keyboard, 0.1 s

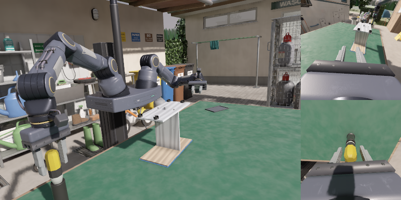R -294 281 494, 0 100 1, -50 1 -87, 56. L 255 229 1134, -29 19 -94, -95 0 30, 32. Base. Camera 436, -2 23 97, 100 7 0

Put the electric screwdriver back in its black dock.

R> r18
